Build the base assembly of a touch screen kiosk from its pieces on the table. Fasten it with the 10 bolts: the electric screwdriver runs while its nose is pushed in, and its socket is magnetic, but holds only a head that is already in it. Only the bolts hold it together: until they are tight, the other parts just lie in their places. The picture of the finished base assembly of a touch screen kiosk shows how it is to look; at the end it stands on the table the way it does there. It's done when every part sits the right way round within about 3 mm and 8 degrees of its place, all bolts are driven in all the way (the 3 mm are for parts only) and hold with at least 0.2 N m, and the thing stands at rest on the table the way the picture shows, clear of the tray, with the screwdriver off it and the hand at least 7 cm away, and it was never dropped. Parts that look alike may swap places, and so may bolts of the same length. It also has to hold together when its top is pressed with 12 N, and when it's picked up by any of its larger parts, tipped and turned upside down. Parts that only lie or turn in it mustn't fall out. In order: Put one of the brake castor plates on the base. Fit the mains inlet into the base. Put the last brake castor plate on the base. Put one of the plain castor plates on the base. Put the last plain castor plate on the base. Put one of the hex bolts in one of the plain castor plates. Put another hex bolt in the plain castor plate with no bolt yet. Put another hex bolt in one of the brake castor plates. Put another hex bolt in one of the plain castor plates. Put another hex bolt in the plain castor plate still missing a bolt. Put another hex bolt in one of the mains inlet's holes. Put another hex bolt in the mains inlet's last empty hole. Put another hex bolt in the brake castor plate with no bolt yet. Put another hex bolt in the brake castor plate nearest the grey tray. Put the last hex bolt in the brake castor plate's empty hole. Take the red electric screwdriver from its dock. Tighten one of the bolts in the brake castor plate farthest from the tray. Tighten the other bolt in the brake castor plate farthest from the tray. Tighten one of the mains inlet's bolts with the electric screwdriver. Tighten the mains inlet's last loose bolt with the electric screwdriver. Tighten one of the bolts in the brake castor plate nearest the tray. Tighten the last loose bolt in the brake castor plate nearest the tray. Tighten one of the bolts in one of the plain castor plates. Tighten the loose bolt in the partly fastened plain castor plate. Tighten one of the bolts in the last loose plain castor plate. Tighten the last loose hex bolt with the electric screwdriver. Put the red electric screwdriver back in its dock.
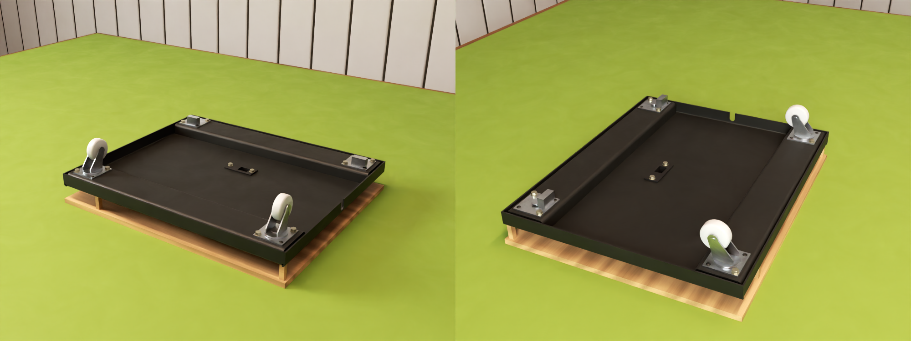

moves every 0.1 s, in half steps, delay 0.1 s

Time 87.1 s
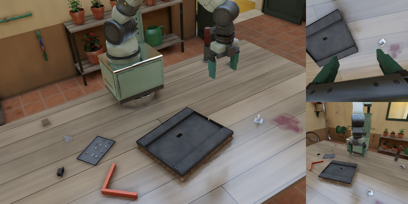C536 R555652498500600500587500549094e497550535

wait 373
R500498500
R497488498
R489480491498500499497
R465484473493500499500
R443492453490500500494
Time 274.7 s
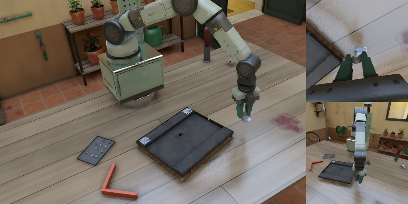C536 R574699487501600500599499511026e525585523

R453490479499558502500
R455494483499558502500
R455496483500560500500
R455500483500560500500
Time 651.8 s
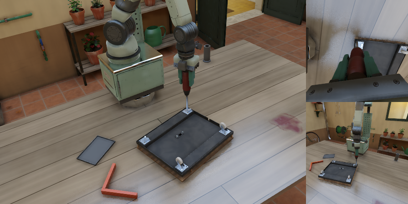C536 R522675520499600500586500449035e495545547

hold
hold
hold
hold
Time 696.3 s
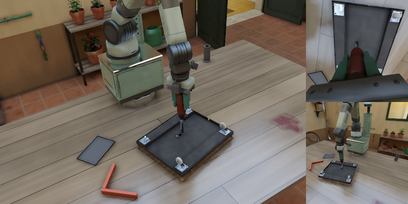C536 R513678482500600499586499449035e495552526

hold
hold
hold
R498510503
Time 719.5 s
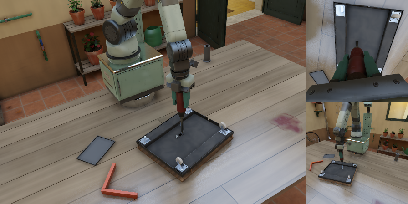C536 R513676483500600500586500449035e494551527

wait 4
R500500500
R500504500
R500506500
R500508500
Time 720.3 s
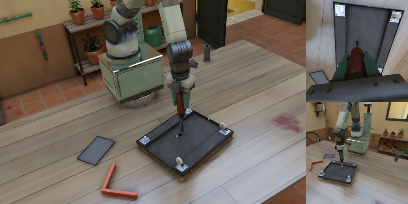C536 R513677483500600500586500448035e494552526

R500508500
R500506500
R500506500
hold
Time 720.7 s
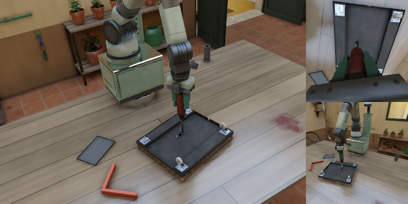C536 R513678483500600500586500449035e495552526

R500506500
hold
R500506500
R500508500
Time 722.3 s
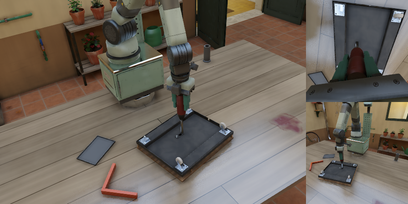C536 R513679483500600500586500449035e495553525

R500508500
hold
hold
hold
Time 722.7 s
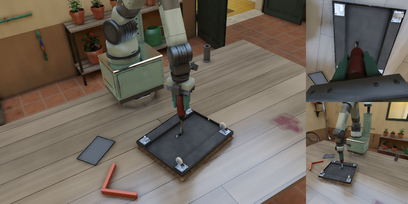C536 R513679483500600500586500449035e495553525

R500508500
hold
hold
hold
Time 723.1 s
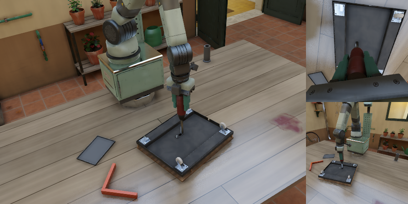C536 R513679483500600500586500449035e495553525

R500508500
hold
hold
hold
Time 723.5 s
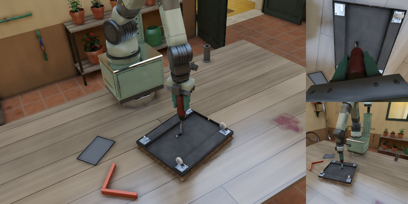C536 R513679483500600500586500449035e495553525

hold
hold
hold
hold
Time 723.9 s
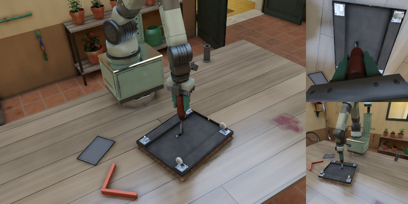C536 R513679483500600500586500449035e495553525

hold
hold
hold
hold
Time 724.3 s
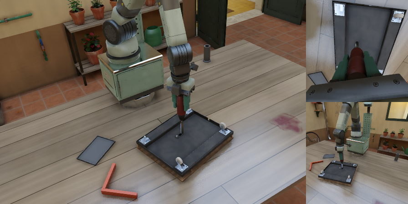C536 R513679483500600500586500449035e495553525

hold
hold
hold
hold
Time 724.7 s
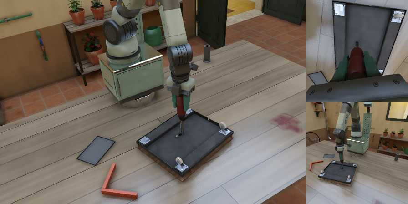C536 R513679483500600500586500449035e495553525

hold
hold
hold
hold
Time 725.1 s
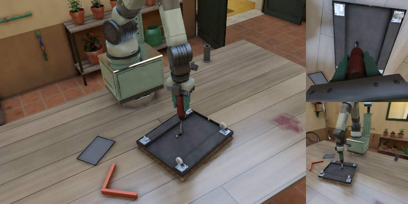C536 R513679483500600500586500449035e495553525

hold
hold
hold
hold
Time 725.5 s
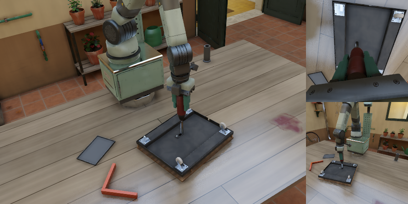C536 R513679483500600500586500449035e495553525

hold
hold
hold
hold
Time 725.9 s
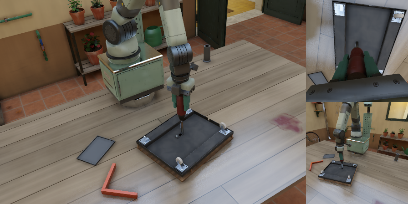C536 R513679483500600500586500449035e495553525

hold
hold
hold
hold
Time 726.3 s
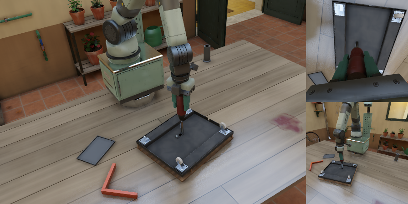C536 R513679483500600500586500449035e495553525

hold
hold
hold
hold
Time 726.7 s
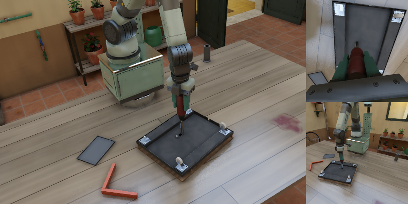C536 R513679483500600500586500449035e495553525

hold
hold
hold
hold
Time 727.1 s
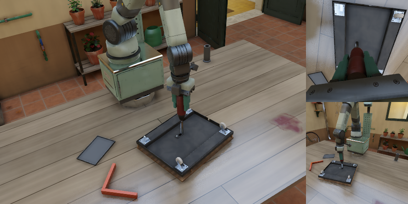C536 R513679483500600500586500449035e495553525

hold
hold
hold
hold
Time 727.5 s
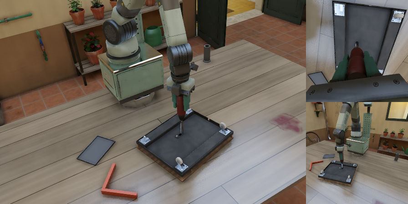C536 R513679483500600500586500449035e495553525

hold
hold
hold
hold
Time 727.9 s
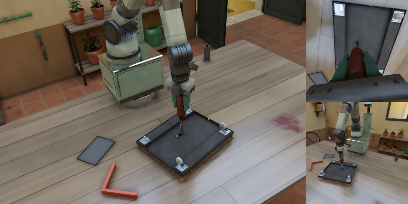C536 R513679483500600500586500449035e495553525

hold
hold
hold
hold
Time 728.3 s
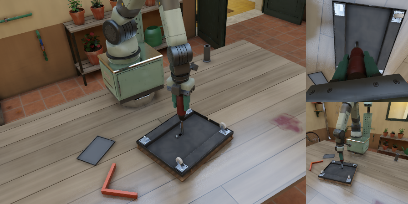C536 R513679483500600500586500449035e495553525

hold
hold
hold
R500500500
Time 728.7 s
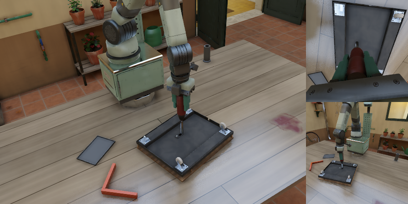C536 R513679483500600500586500449035e495553525

R500492503
R499474502
R497456498
R482450481
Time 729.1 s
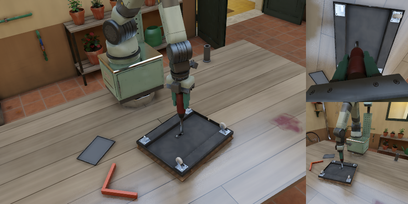C536 R513674483500600500586500449035e493550528

R466464463
R463484463
R476500479
R489506491
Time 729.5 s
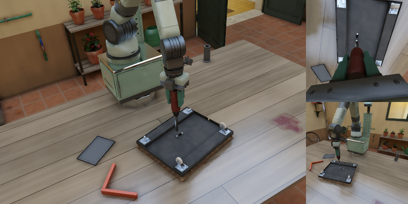C536 R507670477500600500586500449035e489549527

hold
hold
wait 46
R500504500
R500514503
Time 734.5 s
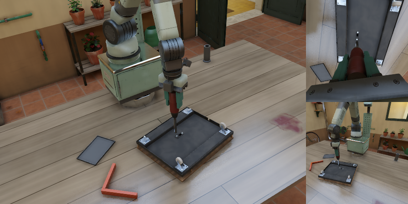C536 R506671476500600500586500449035e489550525

R502520504
R503520502
R502514501
R500510500
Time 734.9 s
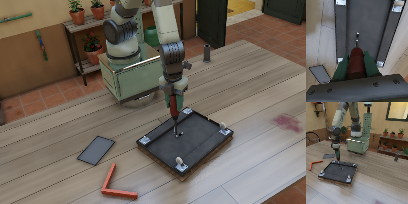C536 R506675477500600500586500449035e491552523

hold
R500502500
R498502499
R498502499
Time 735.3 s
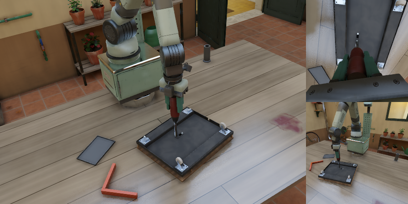C536 R506676477500600500586500449035e491552523

hold
R498500499
hold
R498500499
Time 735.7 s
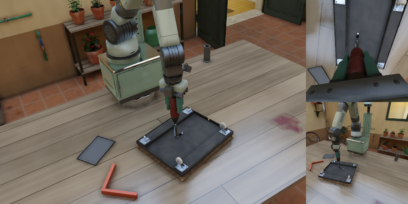C536 R506677476500600500586500449035e491552522

R500498497
R500496500
R502494501
R503494502
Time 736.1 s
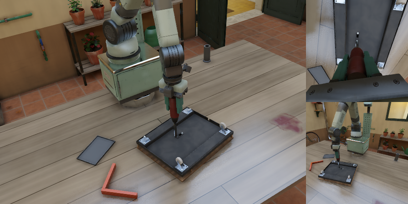C536 R506676476500600500586500449035e491552522

R503496502
R503498505
hold
hold
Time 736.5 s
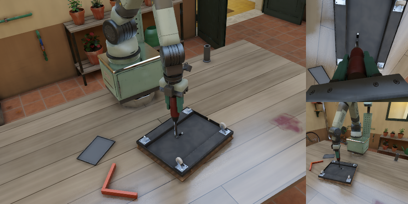C536 R507676477500600500586500449035e491552523

hold
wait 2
Re494498495
R500500500
R501504498
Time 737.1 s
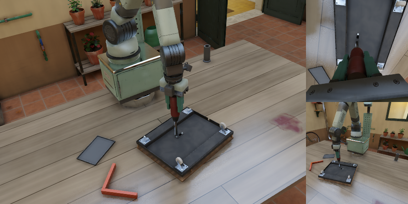C536 R507676477500600500586500449035e490552523

R501508498
R500508500
R500510500
hold
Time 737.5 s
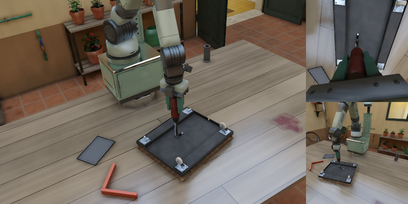C536 R507677477500600500586500448035e491552522

hold
hold
R500506500
R500508500
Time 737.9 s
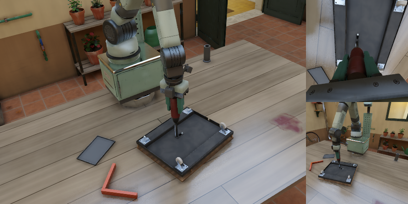C536 R507678477500600500586500448035e491553521

hold
hold
R499508502
hold
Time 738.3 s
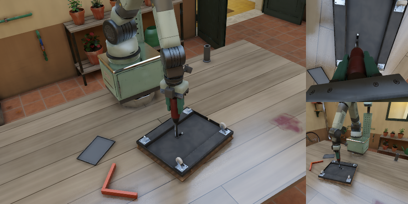C536 R507678477500600500586500449035e491553521

hold
R500508500
hold
hold
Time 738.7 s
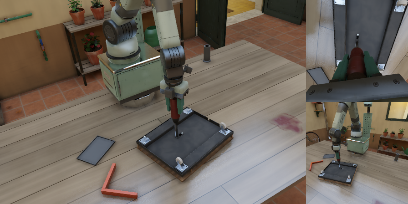C536 R507678477500600500586500449035e491553521

hold
R500508500
hold
R500508500
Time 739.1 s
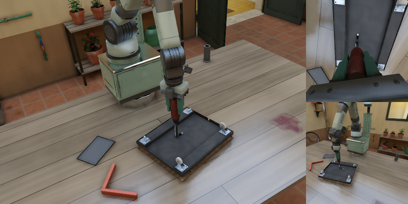C536 R507678477500600500586500449035e491553521

hold
R499508502
hold
R500508500
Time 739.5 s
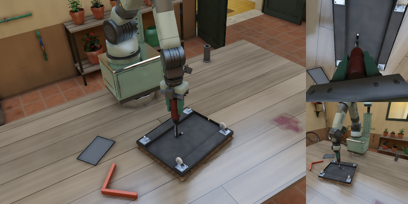C536 R507679477500600500586500449035e491553521

R500508500
hold
hold
R500508500
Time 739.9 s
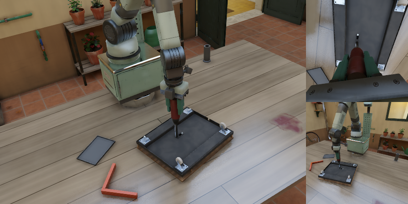C536 R507679477500600500586500449035e491553521

hold
hold
R499508502
hold
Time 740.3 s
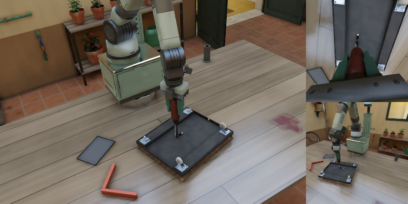C536 R507679477500600500586500449035e491553521

hold
R500508500
hold
hold
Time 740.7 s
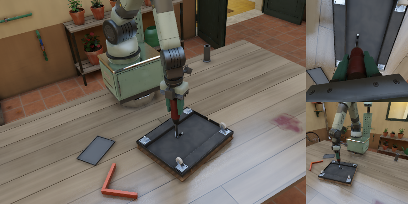C536 R507679477500600500586500449035e491553521

hold
hold
hold
hold
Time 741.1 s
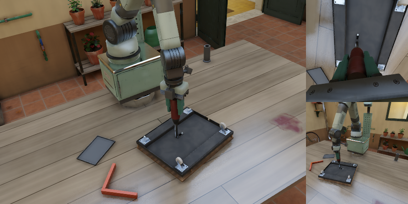C536 R507679477500600500586500449035e491553521

hold
hold
hold
hold
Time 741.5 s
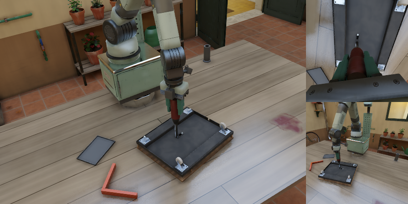C536 R507679477500600500586500449035e491553521

hold
hold
hold
hold
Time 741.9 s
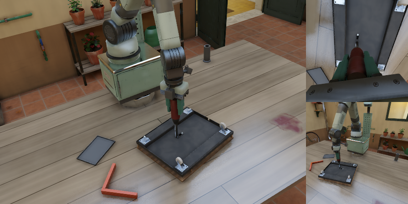C536 R507679477500600500586500449035e491553521

hold
hold
hold
hold
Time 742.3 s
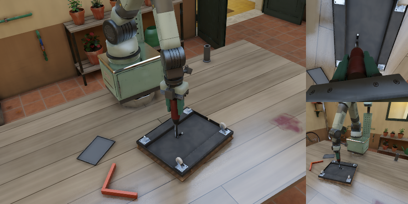C536 R507679477500600500586500449035e491553521

hold
hold
hold
hold
